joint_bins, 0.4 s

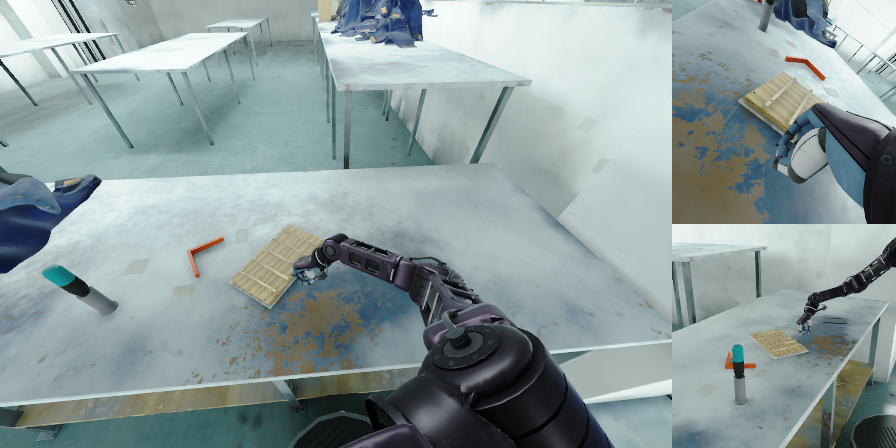R joints 29 41 -43 78 73 -47 -17, 505 -181 40, -12 19 -97, 84 54 0, 0, tips 15 33 90, 16 44 92, 5 37 58, -9 34 52, -18 33 47. Torso joints 729. Base. Head -34 44. Camera 119 -48 693, 59 -40 -70, -56 -83 0

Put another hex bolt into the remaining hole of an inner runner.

131 136 130 144 125 120 142 0 128 128 128 128 128 128 128 128 128 128 128 128 128 128 128 128 128 128 128 128 128
